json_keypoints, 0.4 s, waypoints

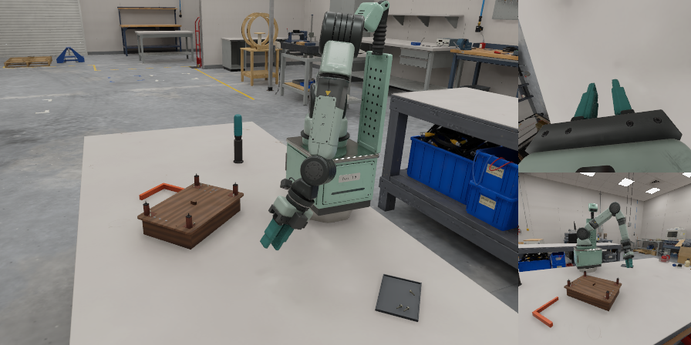R 325 299 107, 48 -12 -87, -87 -18 -45, 28. Camera 673 1123 659, -33 -87 -37, -94 35 1
{"arm": {"points": [268.0, 313.8, 211.5, 346.3, 303.4, 118.0, 304.3, 294.6, 96.2]}}

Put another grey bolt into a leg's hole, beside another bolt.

{"arm": {"points": [196.5, 376.3, 196.8, 286.9, 377.3, 114.3, 255.1, 348.0, 93.2]}}
